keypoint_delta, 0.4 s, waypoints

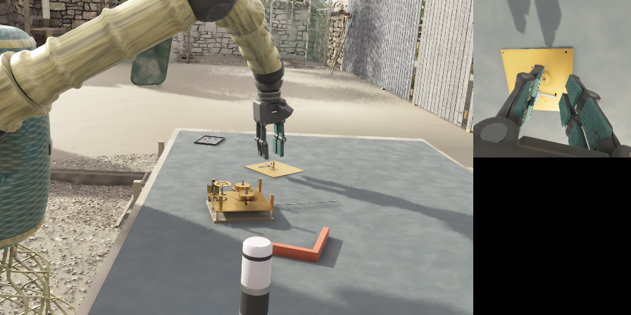R 114 359 1446, 9 99 8, -92 11 -37, 34. Camera 428, 1 26 97, 100 -5 0

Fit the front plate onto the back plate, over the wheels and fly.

R526508511476508472479496491
